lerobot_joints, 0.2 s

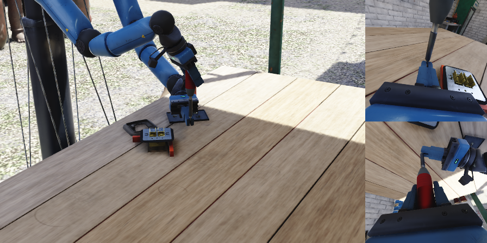R joints 2 41 74 26 -99 -54, 705 -144 220, 25 41 -88, -86 51 -1, 38. L joints -25 30 41 103 -21 71, 688 -153 78, 68 -70 -23, -72 -70 1, 3. Torso joints 660. Base. Camera 1513 -1474 740, -50 77 -39, 84 53 -2
{"right_j1.pos": 2.1, "right_j2.pos": 41.1, "right_j3.pos": 73.9, "right_j4.pos": 25.8, "right_j5.pos": -99.0, "right_j6.pos": -54.1, "right_grip.pos": 40, "left_j1.pos": -25.0, "left_j2.pos": 30.1, "left_j3.pos": 40.8, "left_j4.pos": 103.0, "left_j5.pos": -20.5, "left_j6.pos": 71.4, "left_grip.pos": 3, "t1.pos": 660.2, "forward.pos": 0.0, "left.pos": 0.0, "turn_left.pos": 0.0}

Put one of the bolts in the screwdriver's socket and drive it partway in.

{"right_j1.pos": 2.2, "right_j2.pos": 41.1, "right_j3.pos": 74.0, "right_j4.pos": 25.9, "right_j5.pos": -99.3, "right_j6.pos": -54.1, "right_grip.pos": 30, "left_j1.pos": -24.9, "left_j2.pos": 30.0, "left_j3.pos": 41.1, "left_j4.pos": 103.1, "left_j5.pos": -20.5, "left_j6.pos": 71.5, "left_grip.pos": 0, "t1.pos": 660.3, "forward.pos": 0.0, "left.pos": 0.1, "turn_left.pos": 0.0}
